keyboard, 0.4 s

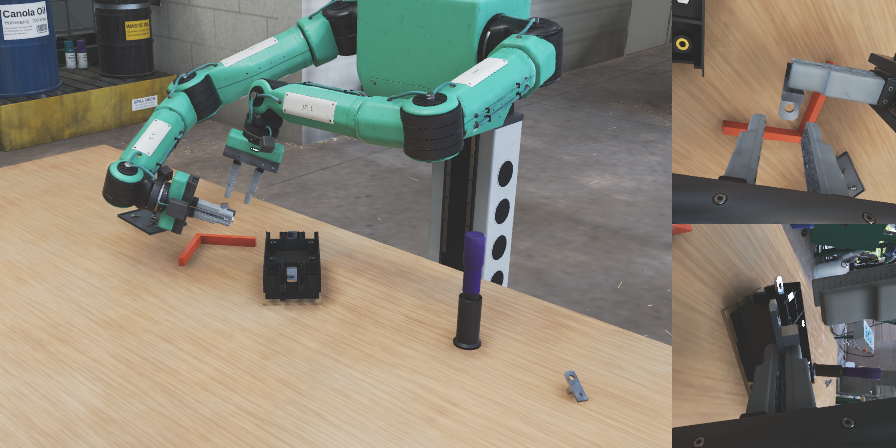R -212 612 1578, 94 34 4, 34 -94 2, 4. L -190 576 1617, -34 94 -2, -94 -34 -4, 30. Camera 1479, 0 37 93, 100 -1 0

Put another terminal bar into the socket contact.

R> x4 L> a1 f3
